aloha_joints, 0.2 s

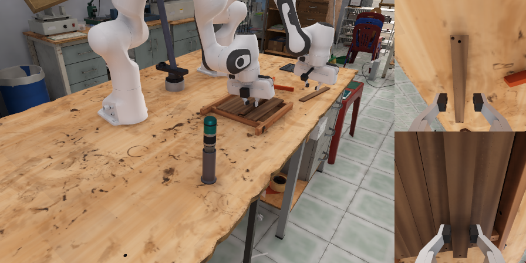R joints 6 26 25 137 -48 14 -13, 460 -50 60, 14 9 -99, 99 -5 14, 26. L joints 32 30 -23 126 25 28 66, 601 304 57, -1 0 -100, -98 21 1, 38. Camera 935 -1072 560, -51 70 -50, 80 59 0
[0.551, 0.527, -0.410, 2.206, 0.442, 0.487, 1.159, 0.48, 0.102, 0.456, 0.437, 2.397, -0.841, 0.236, -0.227, 0.33]

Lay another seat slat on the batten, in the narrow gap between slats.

[0.551, 0.527, -0.410, 2.206, 0.442, 0.486, 1.159, 0.48, 0.158, 0.452, 0.372, 2.400, -0.914, 0.191, -0.154, 0.28]
